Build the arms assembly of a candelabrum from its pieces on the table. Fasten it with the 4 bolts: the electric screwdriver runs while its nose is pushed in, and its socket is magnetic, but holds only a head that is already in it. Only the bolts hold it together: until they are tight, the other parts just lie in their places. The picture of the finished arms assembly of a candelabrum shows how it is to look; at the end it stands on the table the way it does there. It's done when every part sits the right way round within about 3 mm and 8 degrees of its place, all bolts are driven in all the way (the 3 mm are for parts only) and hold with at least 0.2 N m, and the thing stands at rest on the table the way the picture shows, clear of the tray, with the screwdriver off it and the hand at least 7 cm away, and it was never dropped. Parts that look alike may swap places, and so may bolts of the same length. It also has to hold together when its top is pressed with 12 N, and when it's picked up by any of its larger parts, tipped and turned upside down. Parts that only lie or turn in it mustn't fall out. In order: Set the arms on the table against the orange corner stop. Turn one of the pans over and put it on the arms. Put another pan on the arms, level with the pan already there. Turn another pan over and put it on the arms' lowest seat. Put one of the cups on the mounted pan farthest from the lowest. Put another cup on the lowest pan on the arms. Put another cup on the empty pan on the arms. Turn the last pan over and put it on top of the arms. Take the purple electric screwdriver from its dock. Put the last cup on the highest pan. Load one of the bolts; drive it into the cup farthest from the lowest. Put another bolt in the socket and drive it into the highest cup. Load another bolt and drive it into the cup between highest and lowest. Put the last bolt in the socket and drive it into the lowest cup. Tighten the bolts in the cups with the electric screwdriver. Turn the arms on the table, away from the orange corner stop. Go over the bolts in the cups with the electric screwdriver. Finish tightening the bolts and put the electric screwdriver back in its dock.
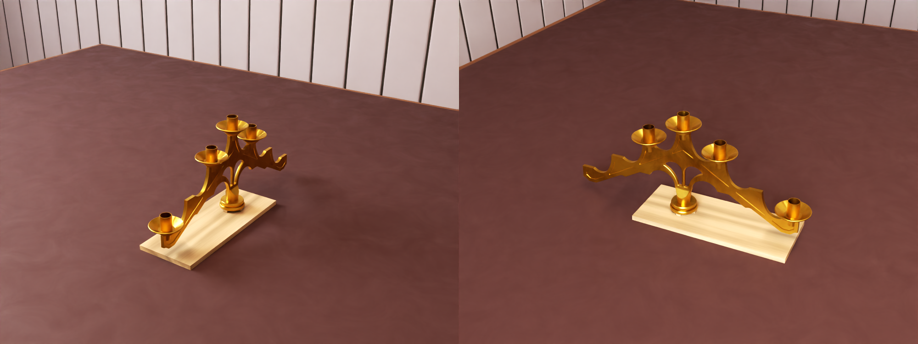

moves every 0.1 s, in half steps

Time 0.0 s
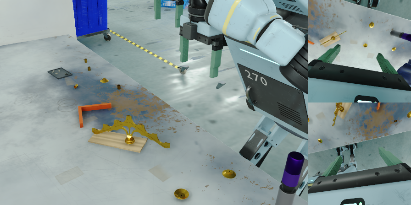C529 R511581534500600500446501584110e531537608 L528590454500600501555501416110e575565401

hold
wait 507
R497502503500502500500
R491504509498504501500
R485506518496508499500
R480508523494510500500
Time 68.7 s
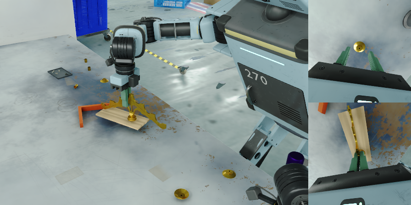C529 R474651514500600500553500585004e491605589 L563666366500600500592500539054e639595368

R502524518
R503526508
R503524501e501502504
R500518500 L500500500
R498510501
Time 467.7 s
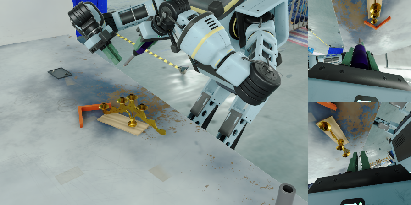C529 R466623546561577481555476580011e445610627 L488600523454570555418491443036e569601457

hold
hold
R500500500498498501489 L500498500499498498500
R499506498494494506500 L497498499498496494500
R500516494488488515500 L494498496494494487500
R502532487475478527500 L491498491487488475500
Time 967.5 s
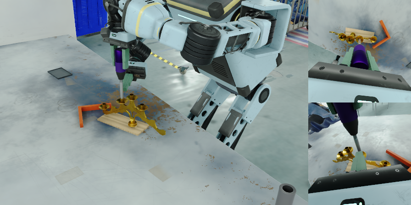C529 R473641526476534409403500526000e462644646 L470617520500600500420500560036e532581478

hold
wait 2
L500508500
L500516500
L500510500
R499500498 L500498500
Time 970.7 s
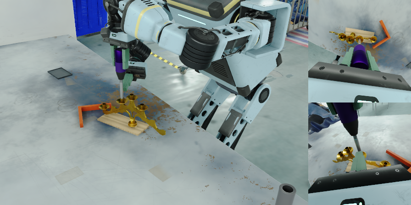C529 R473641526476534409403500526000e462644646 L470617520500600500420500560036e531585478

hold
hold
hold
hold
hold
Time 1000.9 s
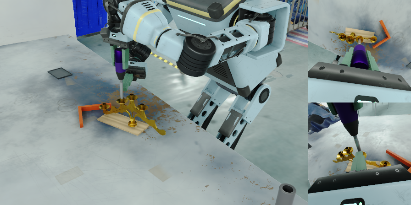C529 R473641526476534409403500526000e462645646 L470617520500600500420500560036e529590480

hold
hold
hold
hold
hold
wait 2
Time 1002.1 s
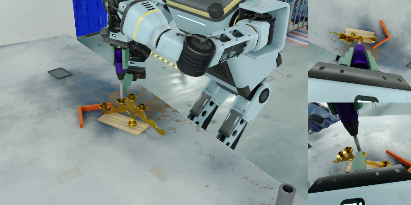C529 R473641526476534409403500526000e462645646 L470617520500600500420500560036e529590480

hold
hold
hold
hold
hold
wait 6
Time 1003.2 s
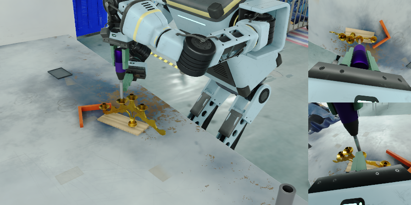C529 R473641526476534409403500526000e462645646 L470617520500600500420500560036e529590480

hold
hold
hold
hold
hold
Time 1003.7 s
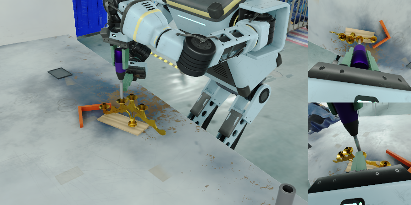C529 R473641526476534409403500526000e462645646 L470617520500600500420500560036e529590480

hold
hold
hold
hold
hold
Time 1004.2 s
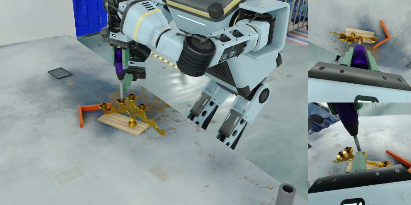C529 R473641526476534409403500526000e462645646 L470617520500600500420500560036e529590480

hold
hold
hold
hold
hold
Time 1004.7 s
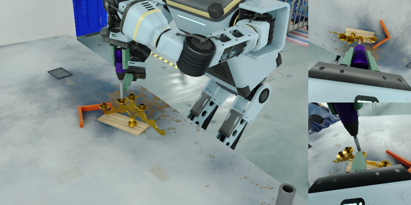C529 R473641526476534409403500526000e462645646 L470617520500600500420500560036e529590480

hold
hold
hold
hold
hold
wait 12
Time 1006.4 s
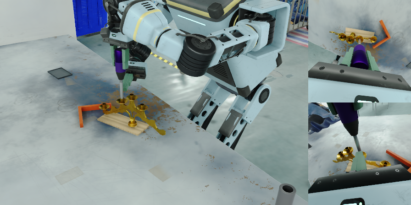C529 R473641526476534409403500526000e462645646 L470617520500600500420500560036e529590480

hold
hold
hold
hold
hold
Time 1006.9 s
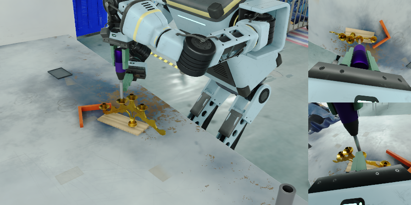C529 R473641526476534409403500526000e462645646 L470617520500600500420500560036e529590480

hold
hold
hold
hold
hold
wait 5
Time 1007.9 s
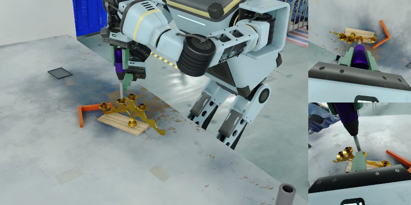C529 R473641526476534409403500526000e462645646 L470617520500600500420500560036e529590480

hold
hold
hold
hold
hold
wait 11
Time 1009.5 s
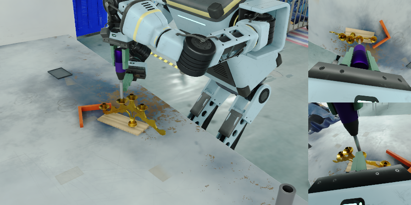C529 R473641526476534409403500526000e462645646 L470617520500600500420500560036e529590480

hold
hold
hold
hold
hold
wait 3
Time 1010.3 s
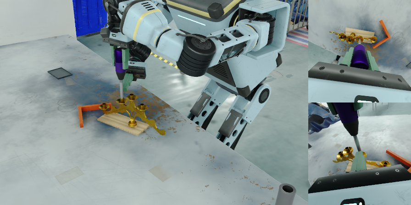C529 R473641526476534409403500526000e462645646 L470617520500600500420500560036e529590480

hold
hold
hold
hold
hold
hold
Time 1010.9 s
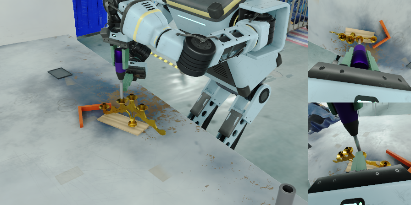C529 R473641526476534409403500526000e462645646 L470617520500600500420500560036e529590480

hold
hold
hold
hold
hold
hold
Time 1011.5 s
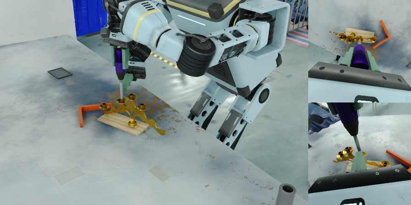C529 R473641526476534409403500526000e462645646 L470617520500600500420500560036e529590480

hold
hold
hold
hold
hold
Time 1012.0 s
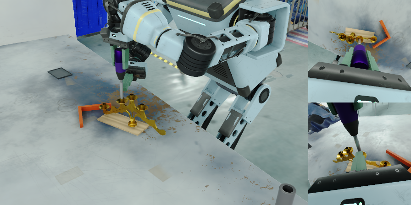C529 R473641526476534409403500526000e462645646 L470617520500600500420500560036e529590480

hold
hold
hold
hold
hold
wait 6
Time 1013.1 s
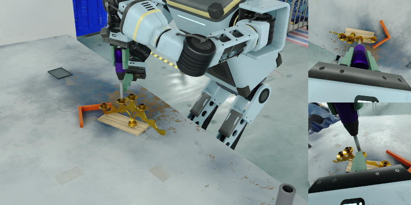C529 R473641526476534409403500526000e462645646 L470617520500600500420500560036e529590480

R500504500
R496514501506500498500
R494528500513500496500
R488550502523500492500
R485568501533500491500
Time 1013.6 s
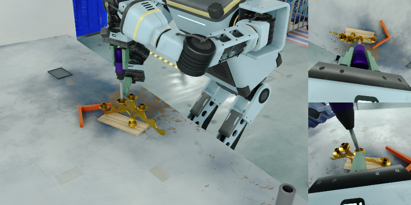C529 R471647526477544413403501526000e461643645 L470617520500600500420500560036e529590480

R484576501537500490500e482478478
R486582503536500488500
R480606504539502489500
R478624505539504489500
R503432478478496505514e496494499 L494502494502500499500
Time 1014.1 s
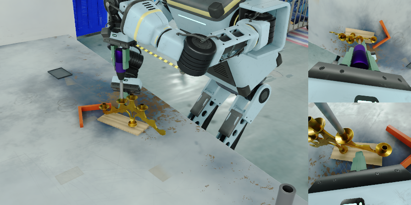C529 R468664528481567428403501526000e459640640 L470617520500600499420500560036e530590480

R516386492469496508505
L501500502495500504500
hold
hold
hold
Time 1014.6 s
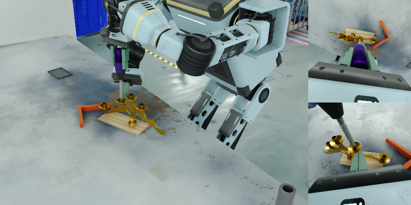C529 R470652526481557420403501524000e457639642 L469617520500600500420500561036e529590480

hold
L499504496
hold
hold
hold
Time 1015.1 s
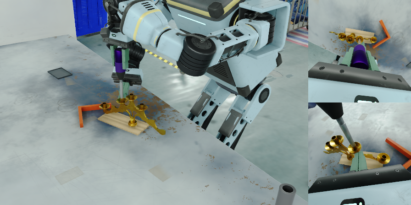C529 R470652526481557420403501524000e457639642 L470617520500600500420500561036e530590480

hold
hold
hold
hold
hold
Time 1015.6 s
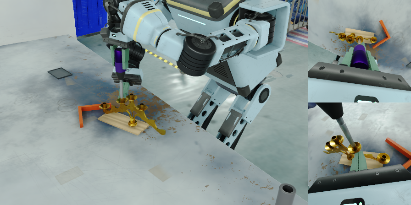C529 R470652526481557420403501524000e457639642 L470617520500600500420500561036e530590480

hold
hold
hold
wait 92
R499500498
hold
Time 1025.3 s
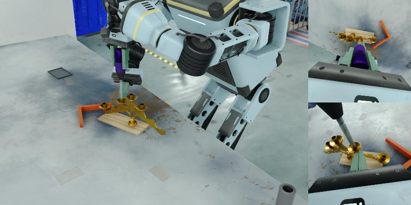C529 R469652526481557420403501524000e457639642 L470617520500600500420500561036e530590480

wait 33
R503500501
R506500506
R513498513498500501500
R516494516496500501500
R513486513489502504500
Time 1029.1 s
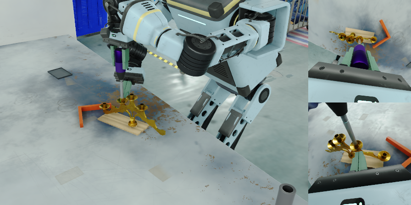C529 R471652528481556420403501524000e458640644 L470617520500600500421500561036e530590480

R508476506481502506500
R506464500473502509500
R502458493472502509500
R496466487479502507500
R492476484488502502500
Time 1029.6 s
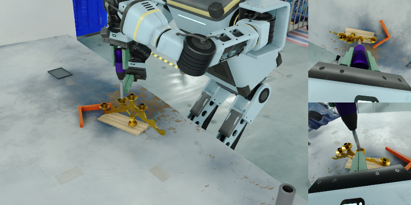C529 R473642528476536410403500526000e463645648 L470617520500600500421500561036e530590480

R491488486
R492496490498500501500
hold
hold
hold
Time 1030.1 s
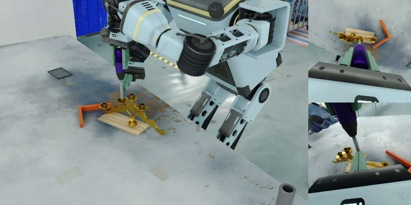C529 R472641526476534409403500526000e463645646 L470617520500600500421500561036e530590480

hold
hold
hold
hold
hold
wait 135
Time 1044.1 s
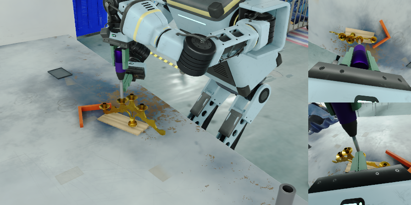C529 R472641526476534409403500526000e463645646 L470617520500600500420500561036e530590480

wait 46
R501504502502500499500
R502512506506500498500 Le503492497
R504526511511500496500 Le504484494
R506544517519500494500e492490507 L499502498
R501558516525500494500 Le504484494
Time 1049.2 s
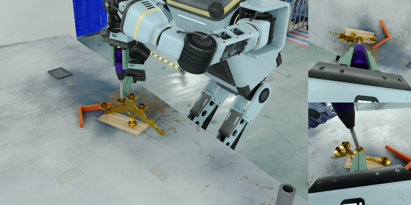C529 R473647528477542412403501526000e462644647 L470617520500600500420500561036e530588479

R492562507529500492500 L499500498
R485566499530500490500 Le503488497
R477562489530500490500
R478560486529500492500
R484552489522500495500
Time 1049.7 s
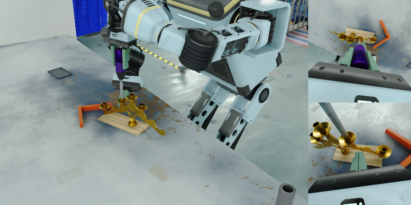C529 R469662528480564426404500526000e459640641 L470617520500600500420500560036e531586479

R490540495513500496500
R496528499
R500520500
R502516499
R502512499
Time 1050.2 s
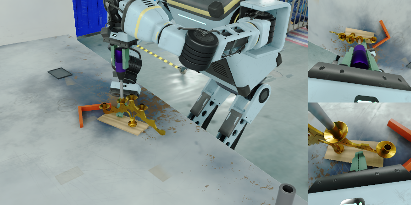C529 R467670527482570431404500526000e460641639 L470617520500600499420500560036e531586479

R500514500
hold
hold
R501516502504500499500
hold
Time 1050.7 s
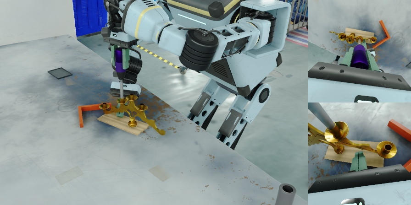C529 R467670526482569430403500526000e460642639 L470617520499600499420500560036e531586478

hold
L497500499
L497492499e500486500
Re496496499 L498482501e502472499
R499514503 L498464501e503458501
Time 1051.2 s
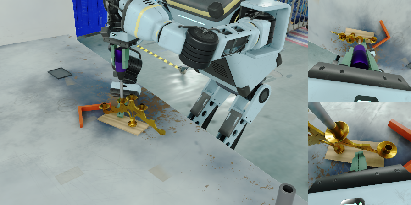C529 R467670526482569430403500526000e459641639 L470616520500600499420500560036e531583478

L501454502e503448503
L501466502e504460501
Re504502501 L500478500
L502490499
hold
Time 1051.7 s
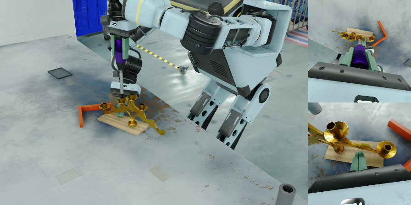C529 R467670526482570431403500526000e459641639 L470608521499600499420500560036e532574479

hold
hold
hold
hold
hold
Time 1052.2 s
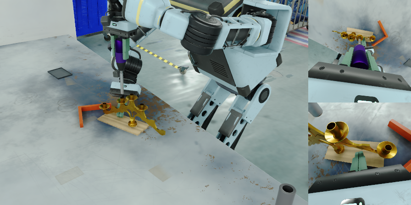C529 R467670526482570431403500526000e459641639 L470608521499600499420500560036e532574479

hold
hold
hold
hold
hold
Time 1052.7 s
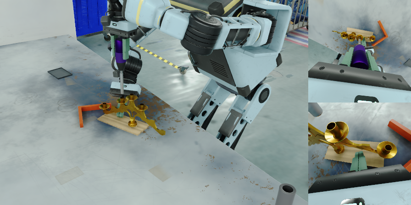C529 R467670526482570431403500526000e459641639 L470608521499600499420500560036e532574479

hold
hold
hold
hold
hold
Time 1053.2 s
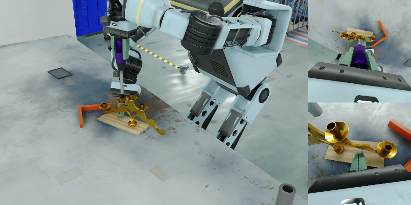C529 R467670526482570431403500526000e459641639 L470608521499600499420500560036e532574479

hold
hold
hold
hold
hold
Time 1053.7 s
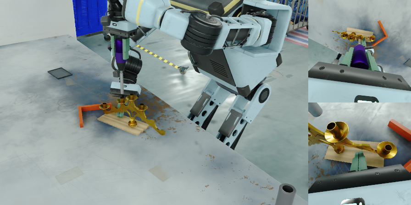C529 R467670526482570431403500526000e459641639 L470608521499600499420500560036e532574479

hold
hold
hold
hold
hold
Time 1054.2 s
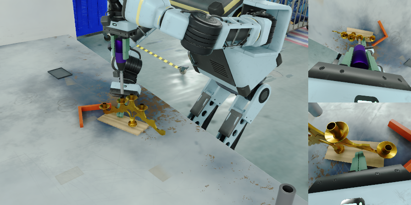C529 R467670526482570431403500526000e459641639 L470608521499600499420500560036e532574479

hold
hold
hold
hold
hold
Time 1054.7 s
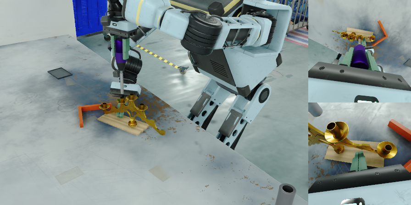C529 R467670526482570431403500526000e459641639 L470608521499600499420500560036e532574479

hold
hold
hold
hold
hold
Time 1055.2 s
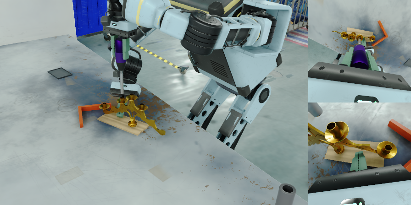C529 R467670526482570431403500526000e459641639 L470608521499600499420500560036e532574479

hold
hold
hold
hold
hold
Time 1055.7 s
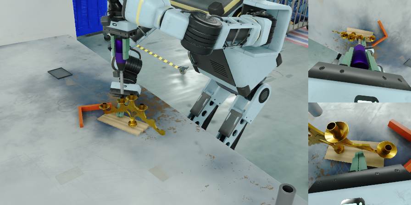C529 R467670526482570431403500526000e459641639 L470608521499600499420500560036e532574479

hold
hold
hold
hold
hold
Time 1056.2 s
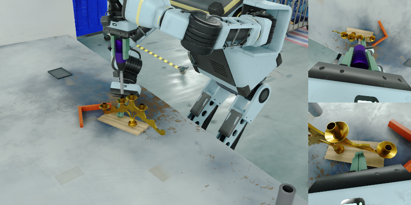C529 R467670526482570431403500526000e459641639 L470608521499600499420500560036e532574479

hold
hold
hold
hold
hold
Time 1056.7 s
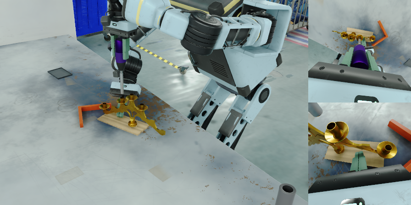C529 R467670526482570431403500526000e459641639 L470608521499600499420500560036e532574479

hold
hold
hold
hold
hold
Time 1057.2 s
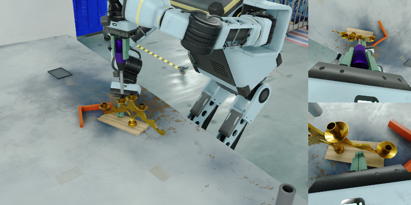C529 R467670526482570431403500526000e459641639 L470608521499600499420500560036e532574479

hold
hold
hold
hold
hold
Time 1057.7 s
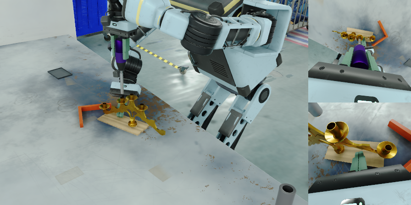C529 R467670526482570431403500526000e459641639 L470608521499600499420500560036e532574479

hold
hold
hold
hold
hold
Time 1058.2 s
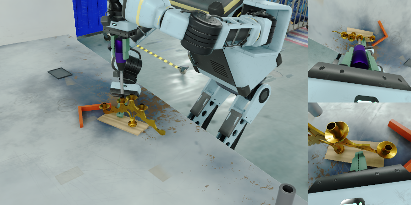C529 R467670526482570431403500526000e459641639 L470608521499600499420500560036e532574479

hold
hold
hold
hold
hold
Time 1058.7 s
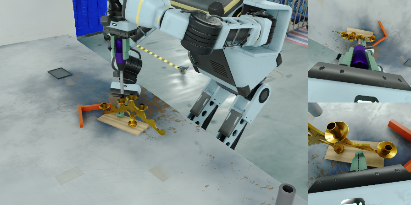C529 R467670526482570431403500526000e459641639 L470608521499600499420500560036e532574479

hold
hold
hold
hold
hold
